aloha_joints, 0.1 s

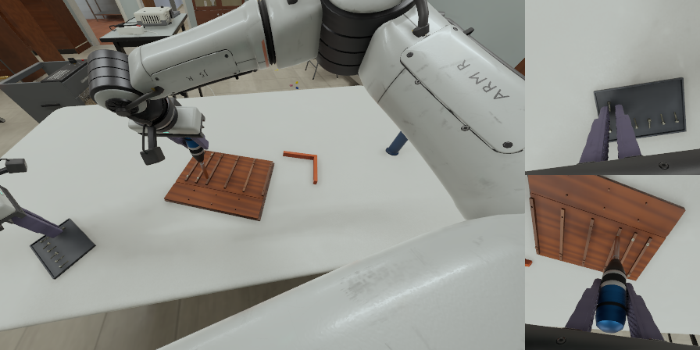R joints 111 -3 -109 78 -97 81 -77, 564 17 171, 49 -20 -85, 38 92 0, 37. L joints 67 57 -66 71 77 -90 139, 520 452 26, 0 0 -100, -80 -60 0, 11. Torso joints 288. Base. Head -20 50. Camera 143 -26 492, 60 -22 -77, -34 -94 0
[1.168, 0.999, -1.148, 1.247, 1.339, -1.574, 2.421, 0.09, 1.935, -0.049, -1.911, 1.365, -1.689, 1.422, -1.337, 0.29, 0.288, 0.000, 0.000, 0.000, -0.348, 0.874]

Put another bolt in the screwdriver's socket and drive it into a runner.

[1.167, 1.000, -1.148, 1.248, 1.339, -1.574, 2.422, 0.09, 1.937, -0.049, -1.909, 1.366, -1.688, 1.424, -1.337, 0.21, 0.288, 0.000, 0.000, 0.000, -0.348, 0.874]
